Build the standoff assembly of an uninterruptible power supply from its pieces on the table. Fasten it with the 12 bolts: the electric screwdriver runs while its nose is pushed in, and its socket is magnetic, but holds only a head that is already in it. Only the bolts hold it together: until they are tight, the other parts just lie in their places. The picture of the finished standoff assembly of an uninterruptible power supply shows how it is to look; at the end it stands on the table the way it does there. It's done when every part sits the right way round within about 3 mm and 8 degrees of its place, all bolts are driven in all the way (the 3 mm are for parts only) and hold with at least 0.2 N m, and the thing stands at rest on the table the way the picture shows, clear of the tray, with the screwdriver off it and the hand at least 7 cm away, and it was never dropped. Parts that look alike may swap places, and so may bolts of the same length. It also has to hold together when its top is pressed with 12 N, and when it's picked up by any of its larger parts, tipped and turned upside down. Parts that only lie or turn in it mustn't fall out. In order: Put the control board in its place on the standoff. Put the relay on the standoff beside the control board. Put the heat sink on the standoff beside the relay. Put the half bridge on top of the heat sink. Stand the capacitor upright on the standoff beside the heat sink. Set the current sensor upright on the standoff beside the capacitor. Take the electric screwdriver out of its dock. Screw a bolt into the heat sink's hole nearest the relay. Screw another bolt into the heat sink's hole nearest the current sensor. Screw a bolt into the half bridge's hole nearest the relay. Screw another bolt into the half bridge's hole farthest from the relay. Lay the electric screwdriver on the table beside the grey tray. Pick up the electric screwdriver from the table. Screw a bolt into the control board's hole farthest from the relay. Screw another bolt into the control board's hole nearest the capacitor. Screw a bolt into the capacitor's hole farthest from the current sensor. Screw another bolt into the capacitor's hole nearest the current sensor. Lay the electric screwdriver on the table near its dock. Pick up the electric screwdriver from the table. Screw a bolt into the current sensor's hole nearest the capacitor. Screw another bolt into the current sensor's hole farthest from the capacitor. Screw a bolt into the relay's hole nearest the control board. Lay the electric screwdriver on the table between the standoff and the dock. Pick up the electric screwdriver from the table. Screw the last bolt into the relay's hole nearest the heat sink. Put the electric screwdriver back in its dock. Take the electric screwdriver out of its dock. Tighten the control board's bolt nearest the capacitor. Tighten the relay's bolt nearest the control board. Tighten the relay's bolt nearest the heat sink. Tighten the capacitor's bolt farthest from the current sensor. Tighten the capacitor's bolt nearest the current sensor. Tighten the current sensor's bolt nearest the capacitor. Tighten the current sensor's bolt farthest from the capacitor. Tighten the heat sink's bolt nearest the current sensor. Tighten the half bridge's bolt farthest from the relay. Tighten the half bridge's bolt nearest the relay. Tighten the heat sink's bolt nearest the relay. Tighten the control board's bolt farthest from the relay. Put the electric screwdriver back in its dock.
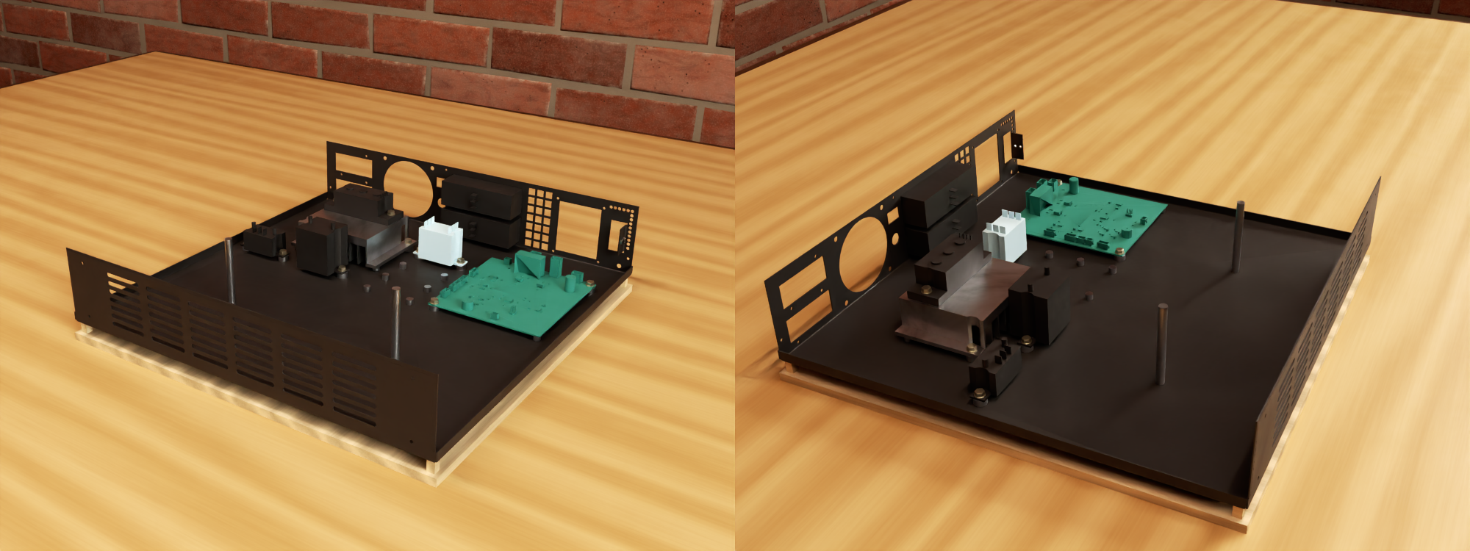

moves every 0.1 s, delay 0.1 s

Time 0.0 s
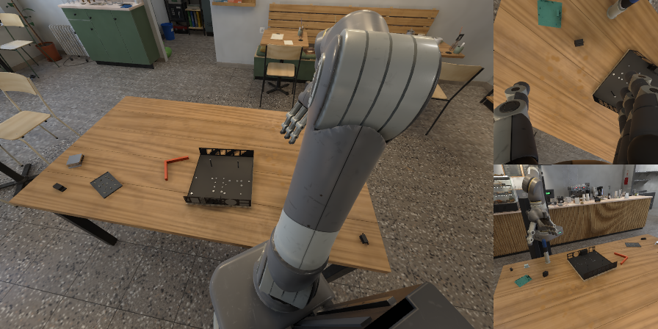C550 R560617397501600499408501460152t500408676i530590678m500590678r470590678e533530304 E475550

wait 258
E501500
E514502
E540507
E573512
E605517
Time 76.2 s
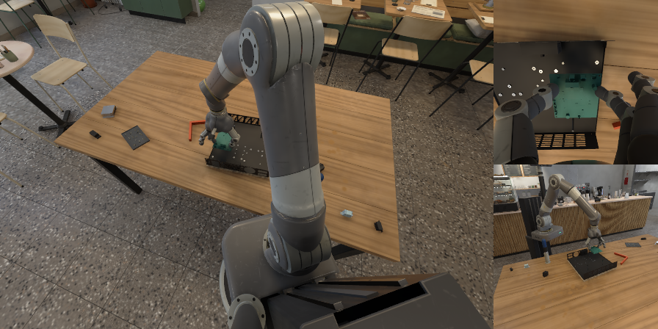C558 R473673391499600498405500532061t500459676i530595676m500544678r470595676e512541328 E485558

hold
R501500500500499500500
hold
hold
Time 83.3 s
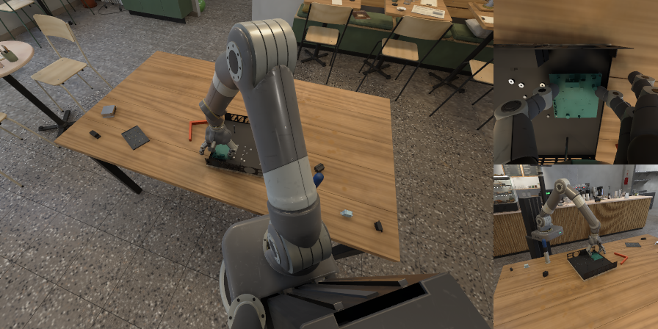C558 R471691390500600499405500531061t500459676i530595676m500544678r470595676e507549336 E485558

R500500500
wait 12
Rt500505499i500504498m500491499r500504498
Rt500499500i500515492m500496500r500515492
Rt500493500i500522487m500502500r500522487
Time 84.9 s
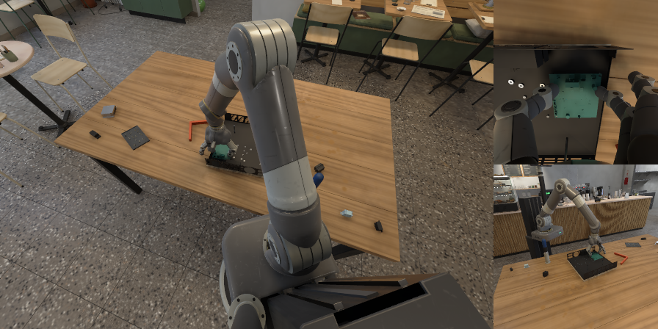C558 R471691390500600499405500531061t500459676i530596676m500544678r470596676e507549336 E485558

Rt500492500i500521487m500504500r500521487
Rt500492500i500518487m500505500r500518487
Rt500495500m500503500
Rt500498500
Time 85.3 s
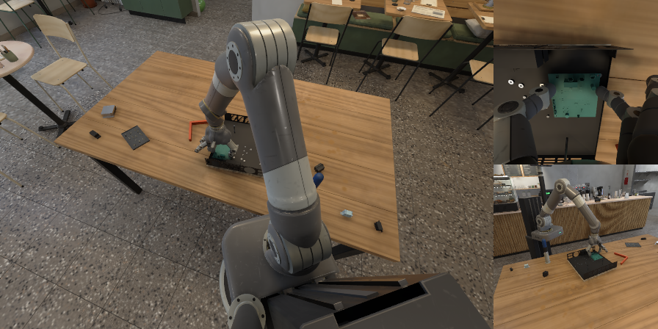C558 R471691390500600499405500531070t500453676i530619662m500546678r470619662e507549336 E485558

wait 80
Rt500498500m500502500
R499500501
R498500502
hold
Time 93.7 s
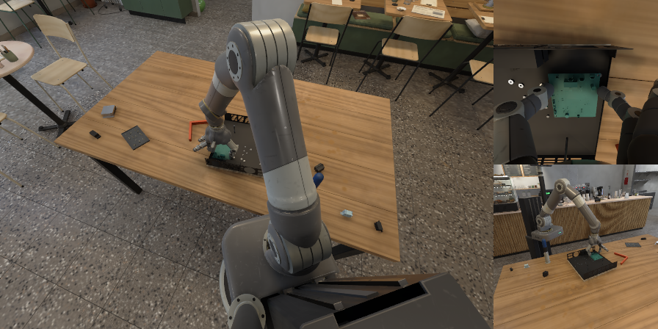C558 R470691390500600499405500531075t500450676i530624657m500548678r470624657e507549337 E485558

hold
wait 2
Rt500504500m500496500
Rt500505500m500495500
Rt500505500
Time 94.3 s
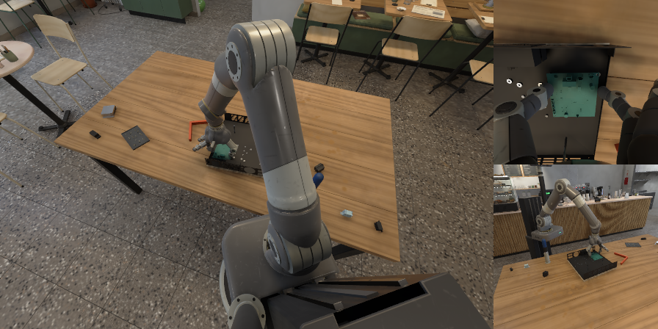C558 R470691391500600499405500531074t500450676i530624657m500547678r470624657e506549337 E485558

Rt500505500m500495500
Rt500505500m500495500
Rt500505500m500495500
Rt500505500m500495500
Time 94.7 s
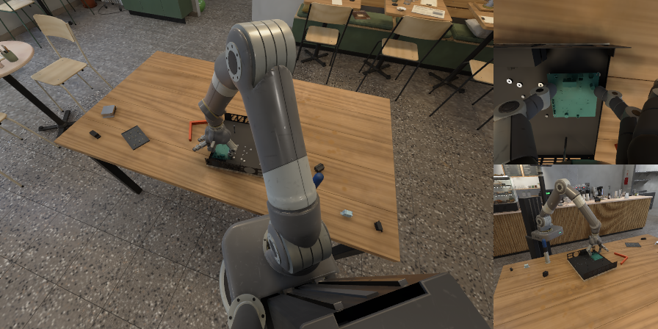C558 R470691391500600499405500531063t500455676i530624657m500542678r470624657e506549337 E485558

Rt500501500m500498500
Rt500504499i500498501m500493499r500498501
Rt500507499i500494505m500488498r500494505
Ri500492506r500492506
Ri500492506r500492506
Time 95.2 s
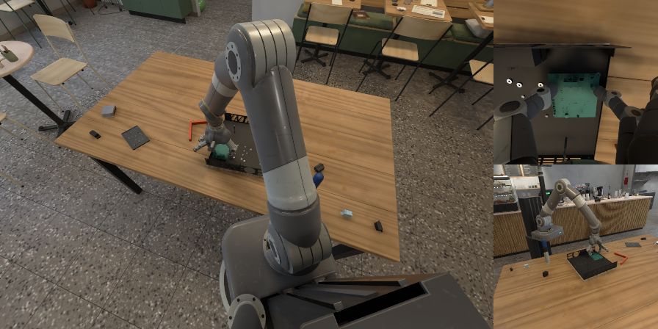C558 R470691391500600499405500531062t500456676i530621660m500541678r470621660e506549337 E485558

Ri500492506r500492506
Ri500492505r500492505
Ri500492505r500492505
Ri500492505r500492505
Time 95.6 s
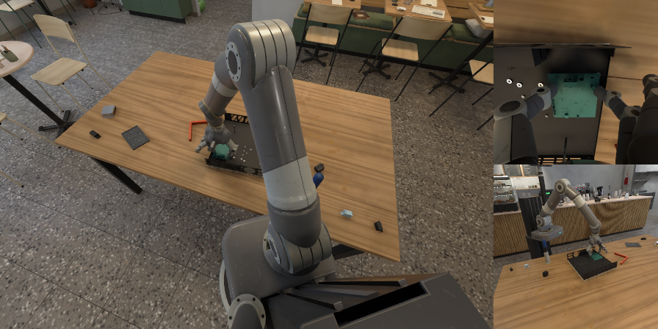C558 R470691391500600499405500531062t500456676i530611667m500541678r470611667e506549337 E485558

Ri500492505r500492505
Ri500492505r500492505
Ri500492504r500492504
Ri500492504r500492504
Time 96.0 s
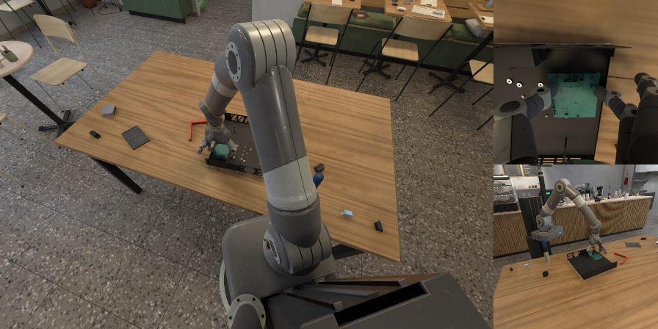C558 R470691391500600499405500531062t500456676i530602673m500541678r470602673e506549337 E485558

Ri500494503r500494503
hold
hold
hold
R500499500
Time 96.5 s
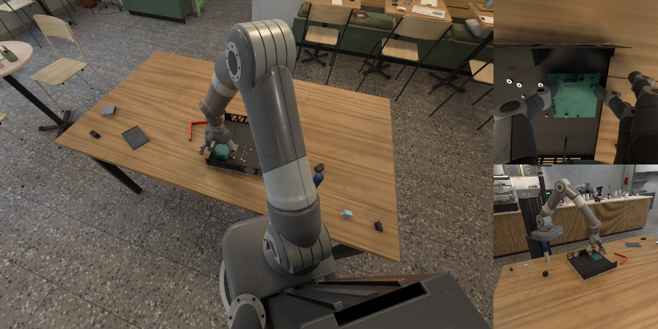C558 R470691391500600499405500531062t500456676i530595676m500541678r470595676e506549337 E485558

hold
R500499500
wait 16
R500499499
hold
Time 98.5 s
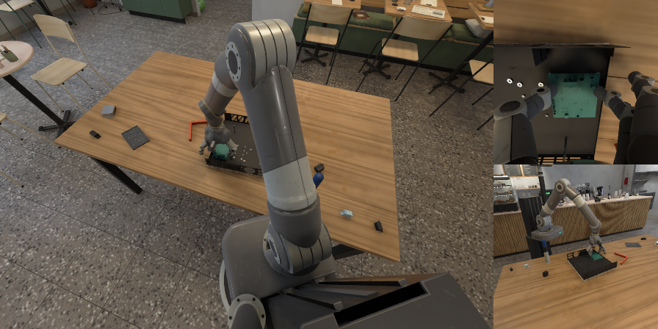C558 R470691390500600499405500531062t500456676i530595676m500541678r470595676e506549336 E485558

hold
hold
hold
R500500500
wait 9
R500501500
hold
R500501500
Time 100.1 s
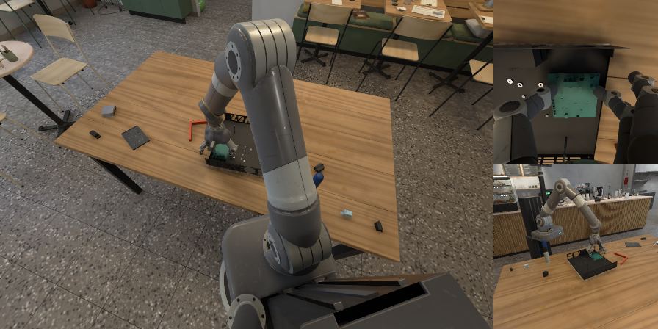C558 R470691390500600499405500531062t500456676i530595676m500541678r470595676e506549337 E485558

hold
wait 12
Rm500489498
Rt500503500i500509495m500494499r500509495
Rt500498500i500517491m500501500r500517491
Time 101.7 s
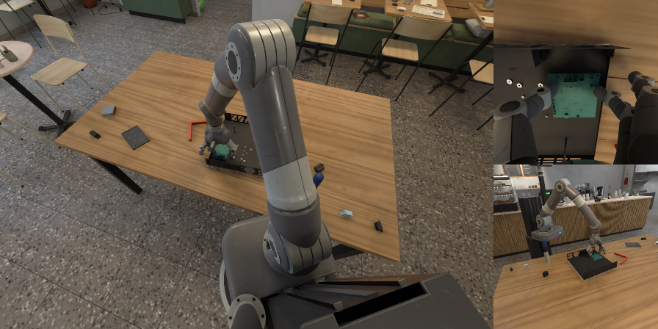C558 R470691390500600499405500531062t500456676i530595676m500541678r470595676e506549337 E485558

Rt500495500i500522487m500505500r500522487
Rt500494500i500520487m500506500r500520487
Ri500514489m500506500r500514489
Rt500498500i500509492m500503500r500509492
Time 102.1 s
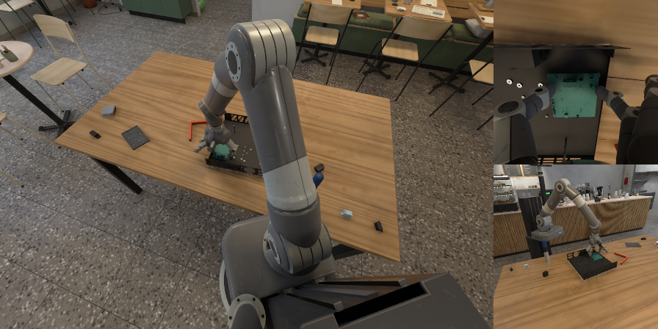C558 R470691390500600499405500531070t500452676i530618663m500545678r470618663e506549337 E485558

Rm500501500
hold
Ri500501499r500501499
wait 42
R500499500
R500494500
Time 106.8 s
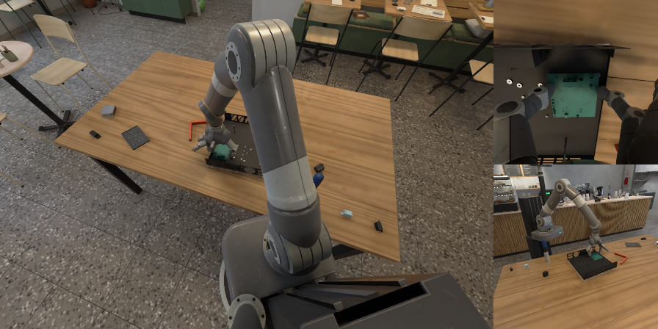C558 R470691390500600499405500531073t500451676i530625657m500547678r470625657e506549337 E485558

R500488499
R501478499
R501469500
R501461500
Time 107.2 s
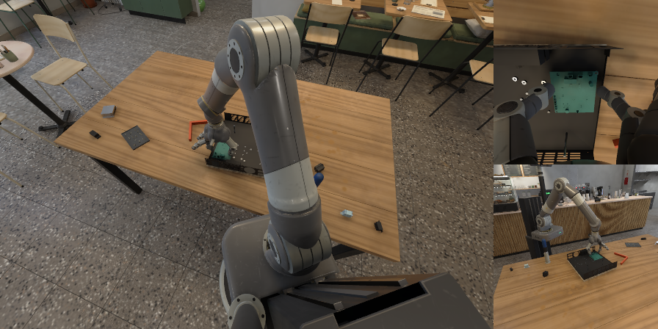C558 R470684390500600499405500530073t500451676i530625657m500547678r470625657e509544332 E485558

R500459500
R500467501499500500500
R500479500
R500491500
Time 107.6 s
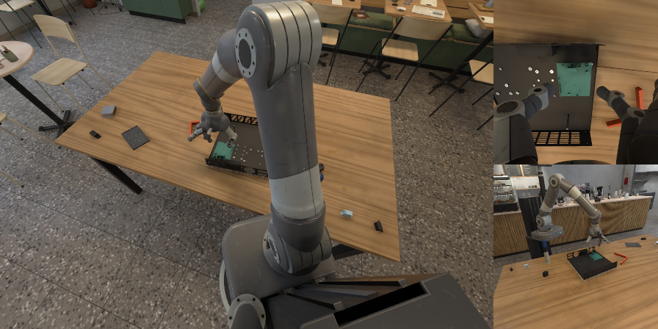C558 R470670390500600499405500530073t500451676i530625657m500547678r470625657e512539326 E485558

hold
hold
R500500501
hold
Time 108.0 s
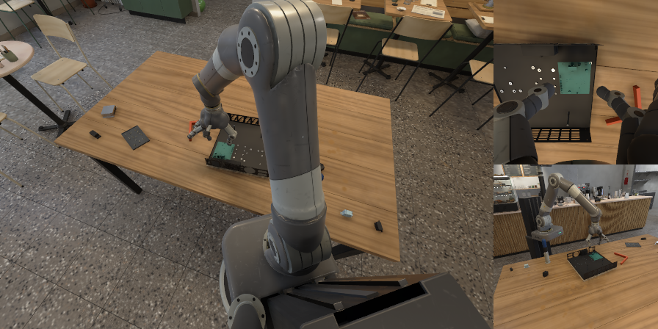C558 R470667390500600499405500530073t500451676i530625657m500547678r470625657e512539325 E485558

B495500500
B483500500
R500499498 B468500500
B455500500
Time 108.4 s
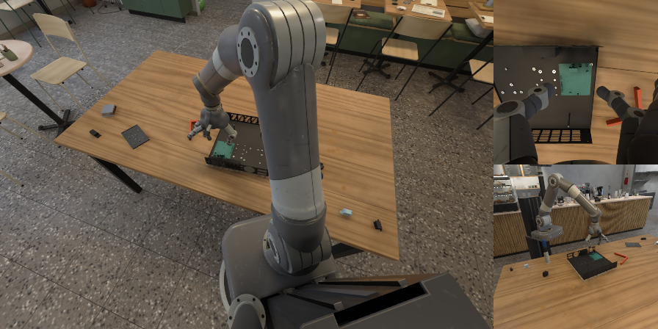C558 R470668390500600498405501530073t500451676i530625657m500547678r470625657e513539322 E485558

B449500500
B448500500
B452500500
B462500500
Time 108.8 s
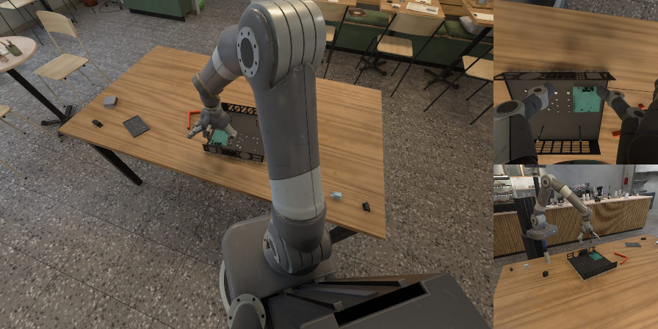C558 R470667390500600498405500530073t500451676i530625657m500547678r470625657e512539325 E485558

B478500500
hold
hold
hold
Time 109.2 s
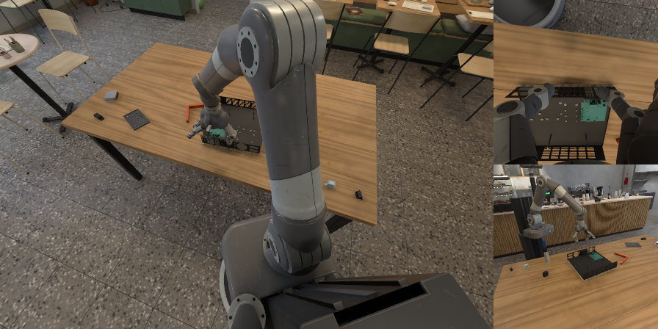C558 R470667390500600499405500530073t500451676i530625657m500547678r470625657e512539325 E485558

hold
hold
hold
hold
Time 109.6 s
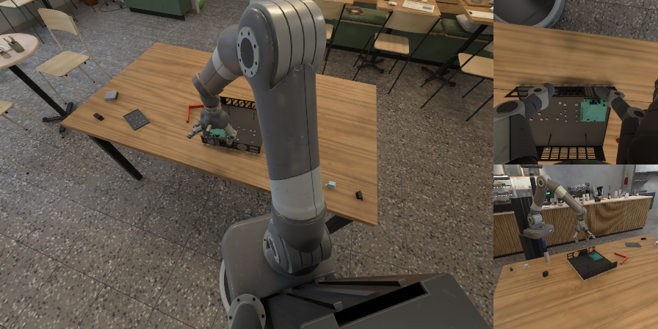C558 R470667390500600499405500530073t500451676i530625657m500547678r470625657e512539325 E485558

hold
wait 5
R500497500
R500491500
R500482500
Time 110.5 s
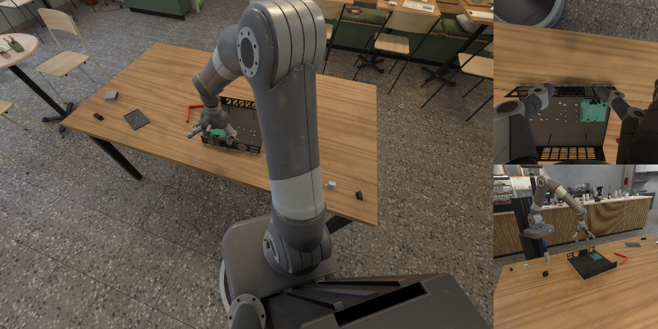C558 R470666390500600498405500530073t500451676i530625657m500547678r470625657e512538324 E485558

R500471500
R500462500
R500455500
R501451500
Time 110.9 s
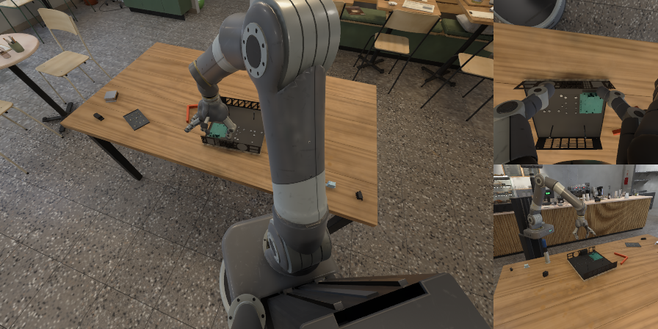C558 R470655390500600499405500530073t500451676i530625657m500547678r470625657e514535319 E485558

R504451500499502500500
R510456501499506500500m500499500
R519466502499512499500
R530478502499518499500t500502500i500500501m500497500r500500501
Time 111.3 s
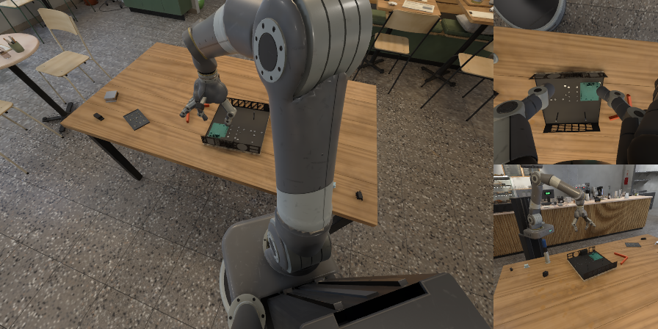C558 R473632390499600499407500536072t500451676i530625657m500547678r470625657e519530308 E485558

R541488503500524500500t500505499i500496503m500492499r500496503
R550496503500529500500t500509499i500493506m500487498r500493506
R553500503499531499500t500501500i500501500m500501500r500501500
R553500503499531499500m500504501
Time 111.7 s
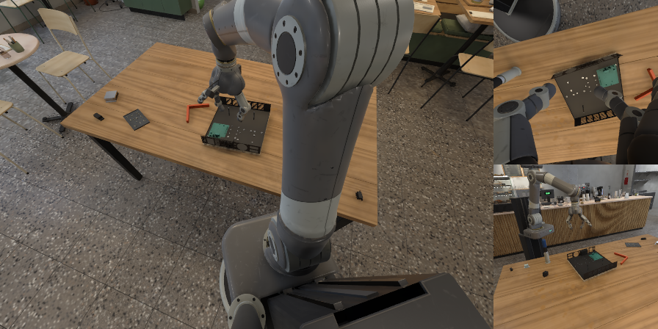C558 R489628391499600499424500565062t500455675i530621659m500540677r470621659e522528304 E485558

R552500501500530499500t500497501m500506501
R552500498500531500500t500499500m500501500
R551499497500531500500
R550499495500530499500t500502500m500497500
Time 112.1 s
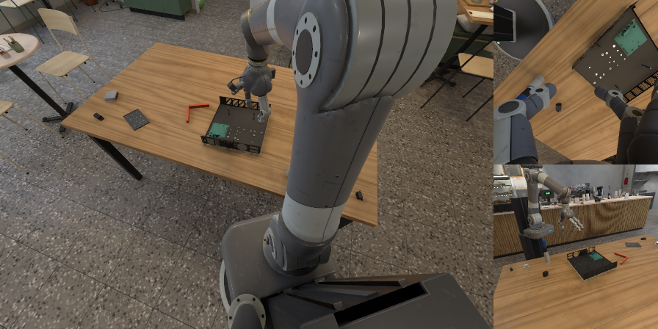C558 R512628391498600499462500593066t500454676i530624657m500543678r470624657e527526300 E485558

R548499491499531499500t500505499i500497503m500492499r500497503
R546500487499531499500t500510499i500493506m500486498r500493506
R545501486500531499500t500514498m500481496
R545501485500531499500t500500501i500502498m500504501r500502498
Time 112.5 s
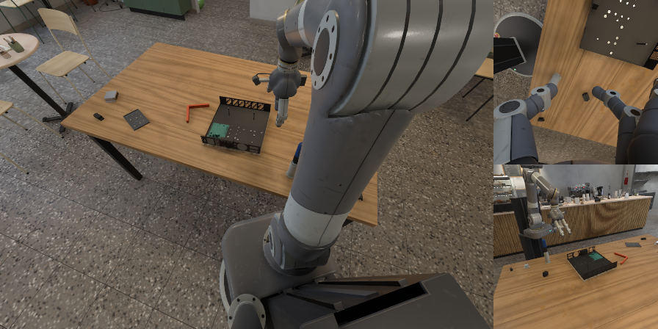C558 R533627387498600499510501600055t500458675i530622659m500536677r470622659e530525295 E485558

R545499485500531500500
R545499484500531500500t500494501i500506495m500511502r500506495
R545500484500530499500
R543500482499530499500t500499500
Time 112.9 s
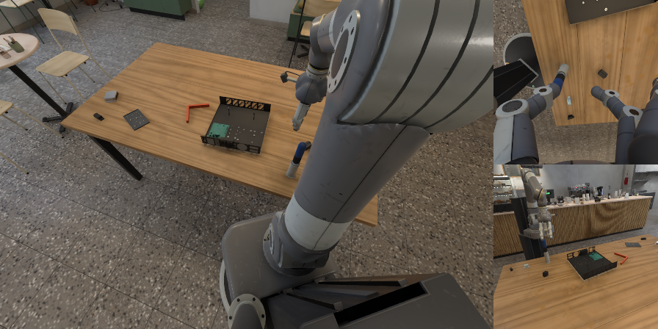C558 R553627380498600500555501583055t500460676i530624658m500538678r470624658e532525290 E485558

R540501479499531499500
R537501477500531499500t500502500m500498500
R535499474500531500500t500506499i500497502m500492499r500497502
R534499472500531500500t500510498i500494505m500485497r500494505
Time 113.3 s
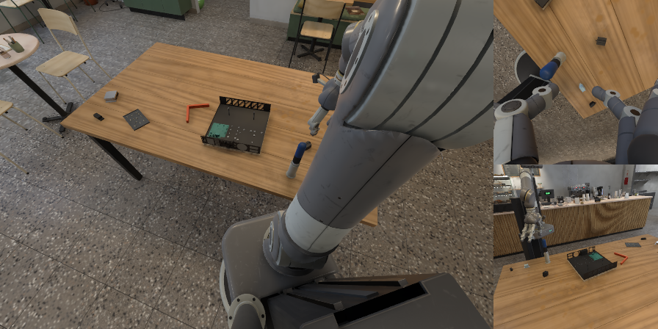C558 R571628371499600501588501548056t500459676i530625657m500539678r470625657e534524287 E485558

R535500471500531499500t500515497i500492507m500478495r500492507
R534500472499530499500t500499500i500503498m500504501r500503498
R532502473499529500500m500510503
R528509476500526499500t500493502
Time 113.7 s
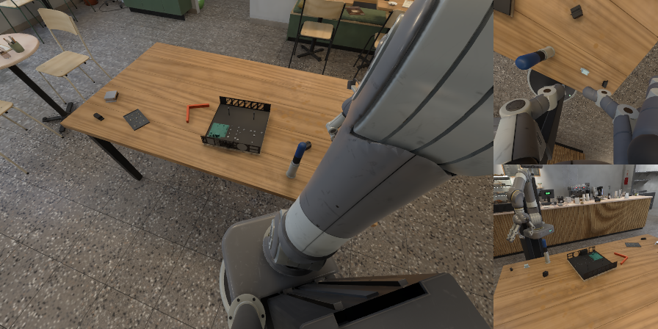C558 R588628357499600501600501497034t500468674i530621660m500526676r470621660e536524282 E485558

R523517480500521499500i500503497r500503497
R516527486499515500500
R508538493499508500500i500503497r500503497
R503546497500503499500
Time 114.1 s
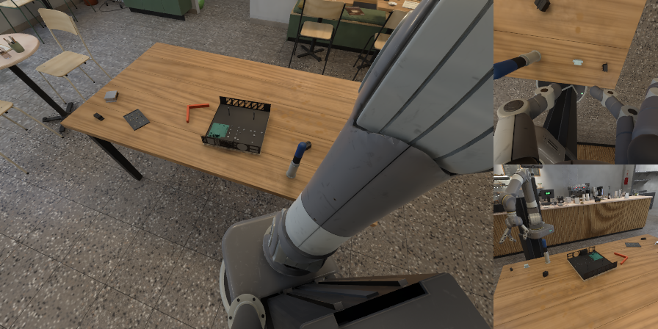C558 R597637349499600501595501468049t500463676i530622660m500535678r470622660e538524287 E485558

R501551499i500504496r500504496
R500553500
R499554500
R499550499i500504496r500504496
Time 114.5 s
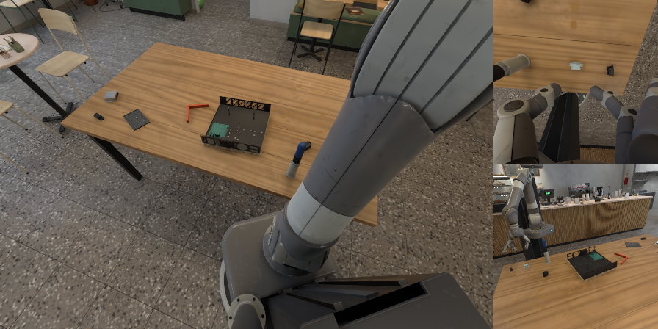C558 R597657349499600500594501467049t500463676i530622659m500535678r470622659e542527297 E485558

R500543499
R500534500
R499523500
R499513500
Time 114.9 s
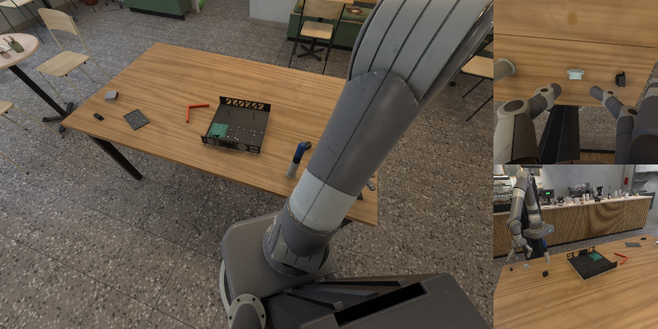C558 R597676348499600500594501467049t500463676i530622660m500535678r470622660e548532311 E485558

hold
hold
hold
hold
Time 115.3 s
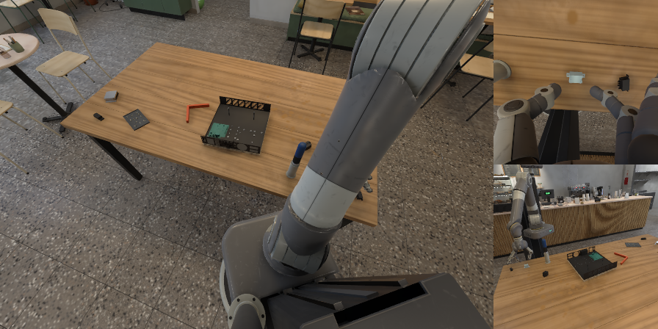C558 R597680348500600501594501467049t500463676i530622660m500535678r470622660e549533313 E485558

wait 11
R500502500
R500506500
R500511500
R500516500
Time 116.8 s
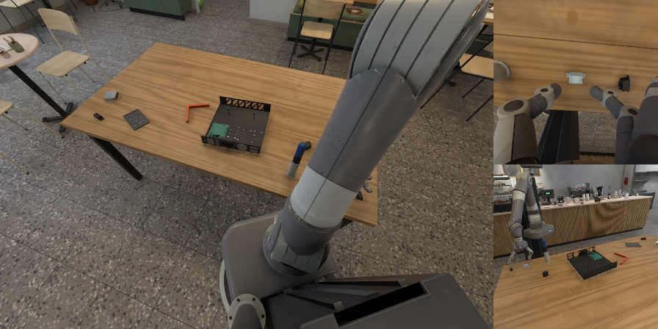C558 R597681348500600501594500467049t500463676i530622660m500535678r470622660e549534314 E485558

R500519500
R500520500
R501518500
R501514500
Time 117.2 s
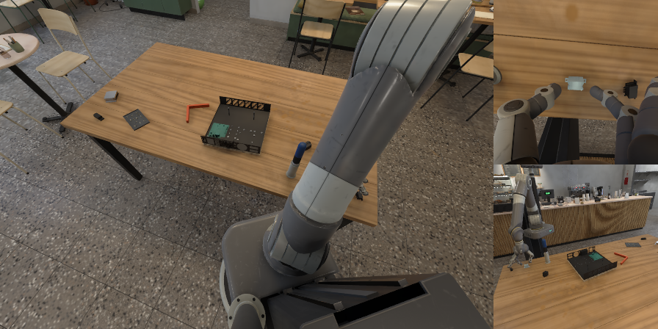C558 R597689348500600501594501467049t500463676i530622660m500535678r470622660e553537320 E485558

R500511500
R500508500
R499505500
hold
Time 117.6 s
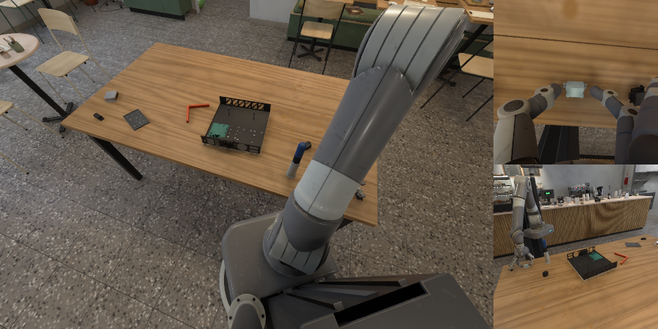C558 R598694348500600501594501467049t500463676i530622660m500535678r470622660e557540323 E485558

hold
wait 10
Rt500502500i500503497m500498500r500503497
Rt500505500m500495500
hold
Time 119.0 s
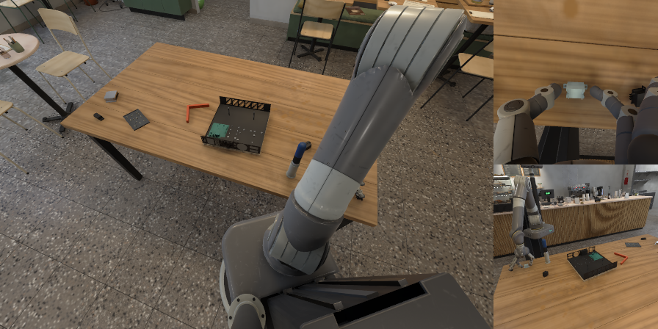C558 R597694348500600501594500467048t500463676i530622660m500534678r470622660e557540323 E485558

Rt500505500m500495500
Rt500505500m500495500
Rt500505500m500495500
Rt500505500m500495500
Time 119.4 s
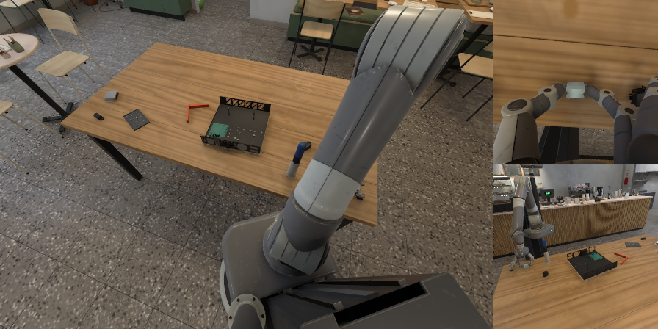C558 R597694348500600501594500467034t500470676i530621660m500527678r470621660e557540323 E485558

Rt500505500m500495500
Rt500505500m500495500
Rt500505500m500495500
Rt500502500i500503497m500497499r500503497
Rt500504498i500500499m500492497r500500499
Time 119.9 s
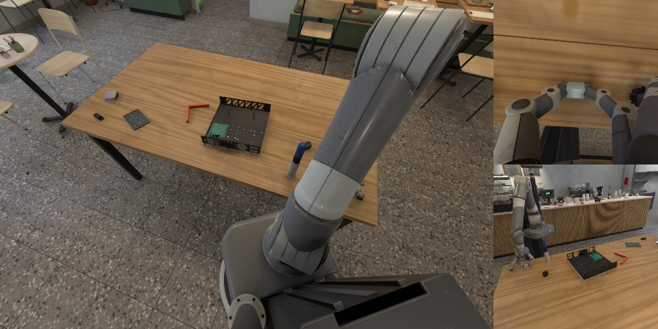C558 R597694348500600501594500467026t500474676i530621660m500524679r470621660e557540323 E485558

Ri500496503r500496503
Rt500506498i500495504m500491497r500495504
Ri500496503r500496503
Ri500498501m500492498r500498501
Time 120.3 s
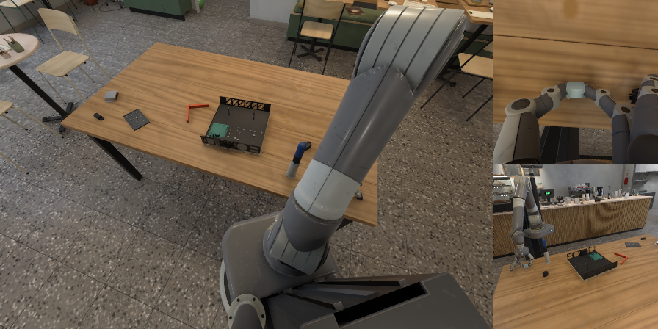C558 R597694348500600501594500467025t500474676i530613667m500523678r470613667e557540323 E485558

Ri500499500r500499500
Ri500501499r500501499
hold
hold
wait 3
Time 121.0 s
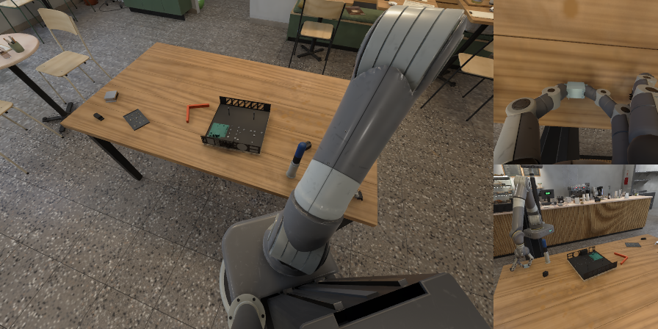C558 R597694348500600501594500467025t500475676i530606671m500523678r470606671e557540323 E485558

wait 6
R500497500
R500494500
R499487500
R499480500m500491497
R499470500
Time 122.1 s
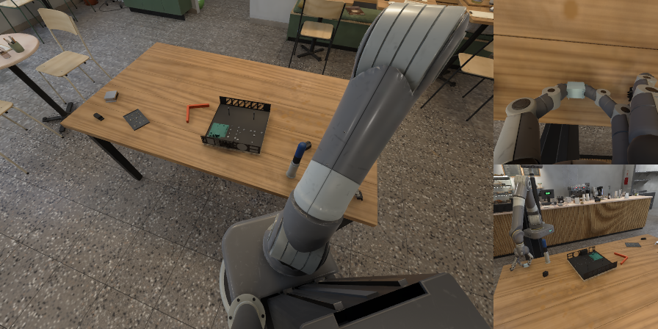C558 R597692348500600501594500467025t500475676i530606671m500523678r470606671e555539321 E485558

R499462500
R500454500
R500450501
R499448500
